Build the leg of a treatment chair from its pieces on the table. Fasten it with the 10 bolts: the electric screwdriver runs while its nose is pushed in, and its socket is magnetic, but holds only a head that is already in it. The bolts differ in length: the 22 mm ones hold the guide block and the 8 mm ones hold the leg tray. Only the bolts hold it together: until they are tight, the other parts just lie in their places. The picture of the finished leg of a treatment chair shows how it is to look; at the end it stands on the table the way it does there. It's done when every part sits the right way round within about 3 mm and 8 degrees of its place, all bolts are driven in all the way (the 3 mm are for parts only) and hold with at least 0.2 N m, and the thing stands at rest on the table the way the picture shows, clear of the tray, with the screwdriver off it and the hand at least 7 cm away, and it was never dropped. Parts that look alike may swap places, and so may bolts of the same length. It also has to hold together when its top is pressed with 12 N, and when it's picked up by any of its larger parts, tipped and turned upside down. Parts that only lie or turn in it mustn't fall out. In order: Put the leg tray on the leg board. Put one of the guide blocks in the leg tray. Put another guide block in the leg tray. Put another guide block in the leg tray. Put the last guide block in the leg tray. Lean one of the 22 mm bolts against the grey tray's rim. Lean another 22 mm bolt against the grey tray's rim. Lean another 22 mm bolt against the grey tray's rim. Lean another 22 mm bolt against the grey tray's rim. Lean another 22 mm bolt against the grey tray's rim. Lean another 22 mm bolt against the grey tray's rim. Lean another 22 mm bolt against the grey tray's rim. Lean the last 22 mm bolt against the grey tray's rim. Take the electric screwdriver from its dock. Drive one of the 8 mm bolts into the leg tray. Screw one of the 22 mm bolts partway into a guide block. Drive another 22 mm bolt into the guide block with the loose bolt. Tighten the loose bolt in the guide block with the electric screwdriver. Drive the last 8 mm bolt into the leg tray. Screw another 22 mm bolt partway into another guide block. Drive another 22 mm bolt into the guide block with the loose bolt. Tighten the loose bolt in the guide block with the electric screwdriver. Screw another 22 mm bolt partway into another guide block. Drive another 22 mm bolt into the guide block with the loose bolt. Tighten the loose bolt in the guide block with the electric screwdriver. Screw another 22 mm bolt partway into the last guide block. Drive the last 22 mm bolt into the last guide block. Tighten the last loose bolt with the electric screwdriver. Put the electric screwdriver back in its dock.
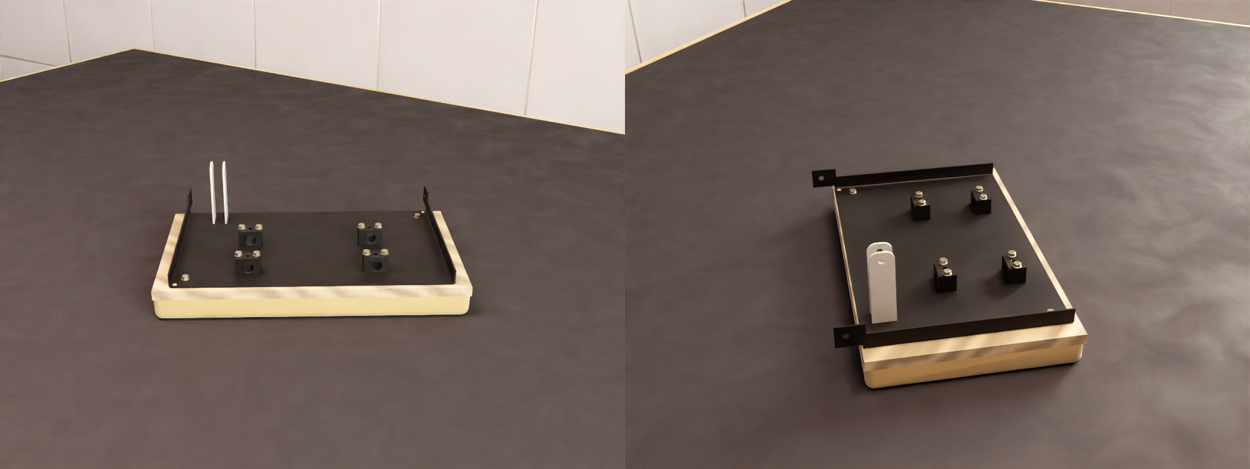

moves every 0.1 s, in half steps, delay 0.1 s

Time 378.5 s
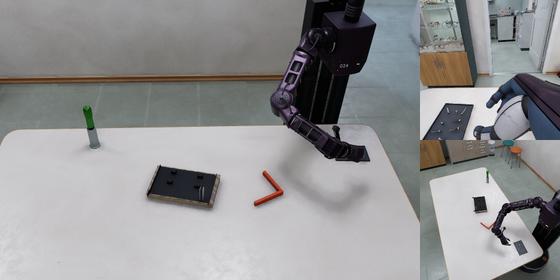C541 R647803573518570569597498477019t513518604i513561605m506537562r492534555l483533550e573759597

B504534500
B503529500
B502523499
B502517499
B502511500
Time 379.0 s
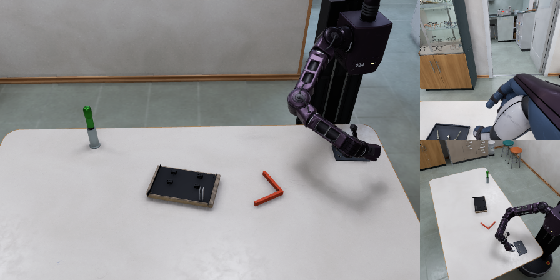C541 R662803575518570569597498477019t513518604i513561605m506537562r492534555l483533550e590759599

hold
hold
hold
hold
hold
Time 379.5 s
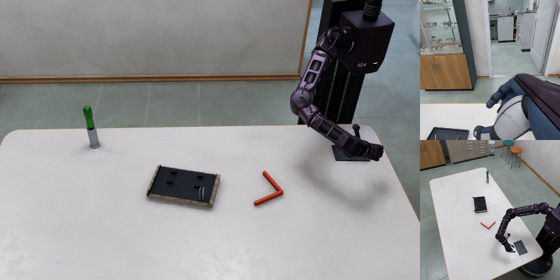C541 R664803575518570569597497477019t513518604i513561605m506537562r492534555l483533550e593759599

hold
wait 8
Rt500497501i500504501
Rt500490502i499513502
Rt500480501i500522500
Rt500476498i500523497
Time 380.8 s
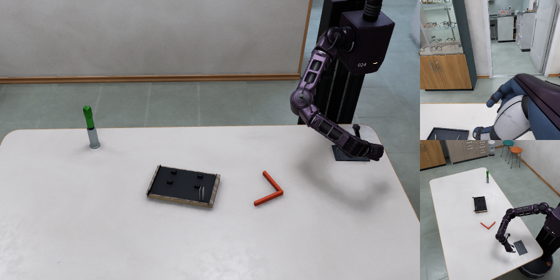C541 R664803575518570569597498477024t513514605i513565607m506537562r492534555l483533550e593759599

Rt500481497i500516497
hold
Ri500503499
hold
hold
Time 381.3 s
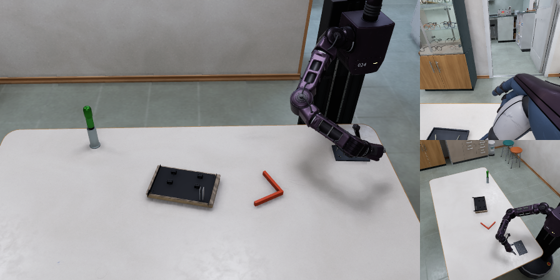C541 R664803575518570569597498477060t513490603i512589604m506537562r492534555l483533550e593759599

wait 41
R499492509496498500500
R496488517490496502500
R490502534481490501500
R482526548473486502500t500505501i500496501
R479542557468482502500t501510499i500487496
